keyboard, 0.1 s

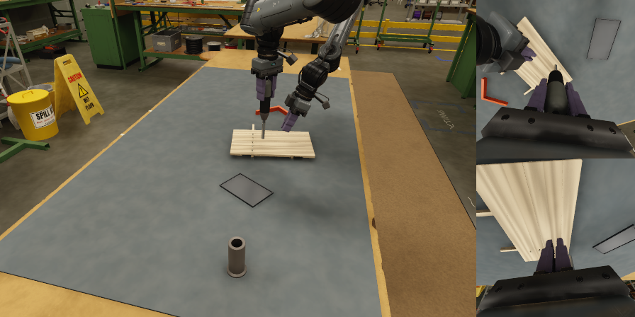R 178 520 1023, -38 93 -3, 8 0 -100, 8. L 93 384 989, 0 100 0, -78 0 -62, 35. Base. Camera 626, 0 54 84, 100 -1 0

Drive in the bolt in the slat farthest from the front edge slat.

L> x10 B 16 -19 -1.8
